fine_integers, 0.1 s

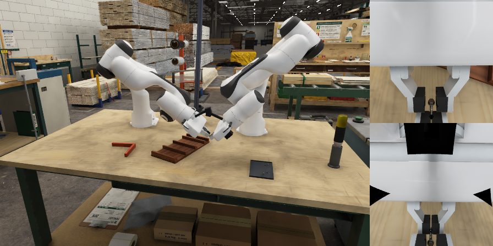R 457 153 122, 0 79 -61, 100 1 0, 11. L 456 179 110, 0 -70 -71, -100 0 0, 2. Camera 1548 340 538, -92 -25 -31, -25 97 -2
45664,15342,12235,-16633,-16835,-8245,1092,45590,17946,10962,17611,-17653,7267,163

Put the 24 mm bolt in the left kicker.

45615,15356,12233,-16640,-16833,-8252,3,45592,17948,10966,17612,-17656,7266,26
